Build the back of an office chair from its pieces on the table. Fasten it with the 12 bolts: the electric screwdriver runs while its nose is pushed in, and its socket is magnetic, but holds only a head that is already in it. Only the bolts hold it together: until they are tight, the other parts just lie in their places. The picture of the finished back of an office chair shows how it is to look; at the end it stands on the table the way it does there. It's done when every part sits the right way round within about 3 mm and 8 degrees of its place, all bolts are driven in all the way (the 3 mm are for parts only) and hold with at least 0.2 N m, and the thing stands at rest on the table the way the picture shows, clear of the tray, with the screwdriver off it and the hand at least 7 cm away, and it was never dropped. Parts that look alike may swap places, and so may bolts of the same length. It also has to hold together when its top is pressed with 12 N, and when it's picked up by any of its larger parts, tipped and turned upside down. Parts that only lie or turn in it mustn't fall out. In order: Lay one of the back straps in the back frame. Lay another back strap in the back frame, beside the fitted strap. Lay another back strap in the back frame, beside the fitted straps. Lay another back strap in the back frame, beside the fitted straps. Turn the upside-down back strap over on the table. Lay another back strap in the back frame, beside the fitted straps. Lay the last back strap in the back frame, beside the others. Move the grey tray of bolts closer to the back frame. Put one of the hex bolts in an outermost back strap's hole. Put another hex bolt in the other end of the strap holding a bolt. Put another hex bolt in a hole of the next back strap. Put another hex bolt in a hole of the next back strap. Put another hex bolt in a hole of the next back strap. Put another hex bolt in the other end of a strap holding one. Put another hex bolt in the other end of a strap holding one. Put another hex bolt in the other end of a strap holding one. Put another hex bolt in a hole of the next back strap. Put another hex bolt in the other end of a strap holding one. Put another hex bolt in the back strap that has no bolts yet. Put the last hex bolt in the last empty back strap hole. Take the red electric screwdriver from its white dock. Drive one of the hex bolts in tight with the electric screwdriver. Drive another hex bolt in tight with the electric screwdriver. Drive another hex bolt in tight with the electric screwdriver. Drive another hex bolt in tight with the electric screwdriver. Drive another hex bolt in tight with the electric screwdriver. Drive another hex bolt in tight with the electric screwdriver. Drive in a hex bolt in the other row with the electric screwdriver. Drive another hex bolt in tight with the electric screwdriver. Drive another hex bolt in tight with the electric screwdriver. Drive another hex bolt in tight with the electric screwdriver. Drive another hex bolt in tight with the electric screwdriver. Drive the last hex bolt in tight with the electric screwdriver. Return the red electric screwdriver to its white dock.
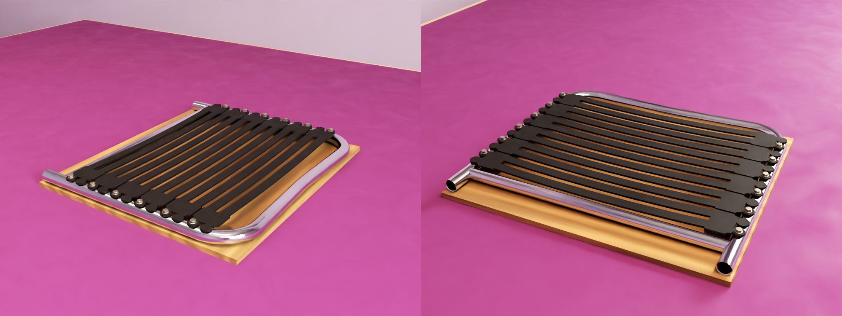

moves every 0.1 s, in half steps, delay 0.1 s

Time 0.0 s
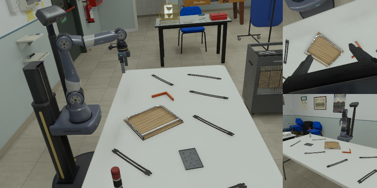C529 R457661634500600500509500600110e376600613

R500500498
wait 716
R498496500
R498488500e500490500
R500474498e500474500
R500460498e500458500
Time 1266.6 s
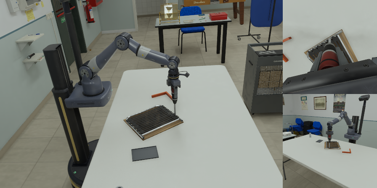C529 R534706608499600500525500403037e461613633

hold
R498504500
R498506500
hold
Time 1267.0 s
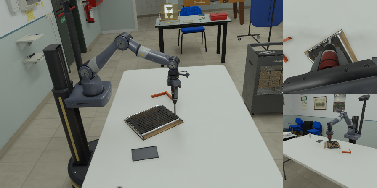C529 R534706608499600500525500403037e461613633

hold
hold
hold
hold
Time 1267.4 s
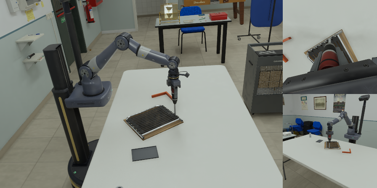C529 R534706608499600500525500403037e461614633

hold
hold
hold
hold
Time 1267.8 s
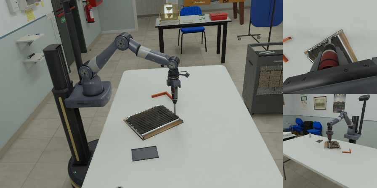C529 R534706608499600500525500403037e461614633

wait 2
R498498500498494498500
R498492500498490498500
R498488498498492500500
R500486498
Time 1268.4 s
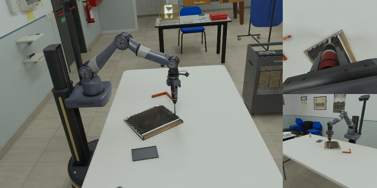C529 R534705608499600499530500405037e461613633

R498486498
hold
hold
hold
hold
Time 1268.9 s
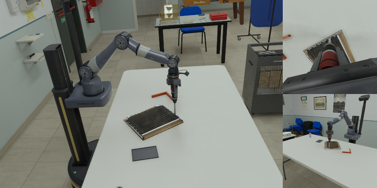C529 R534704608499600499530499405037e461612633

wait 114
R498494500502504500500
R500488498502510500500
R504486492500510498500
R507488486
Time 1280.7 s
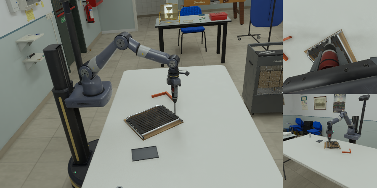C529 R535703607499600500526500403037e461613633

R511490478500500500500
R513492475
R511496480
R507498488
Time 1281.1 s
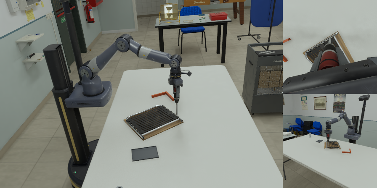C529 R537702603499600500525500403037e462616631

R504498494
R500500496
R498502498
R498502500
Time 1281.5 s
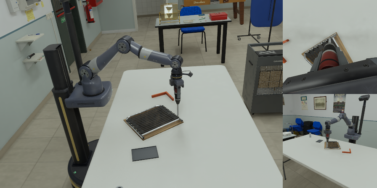C529 R538703601499600499525500403037e463618630

R498502500
hold
R498498500
hold
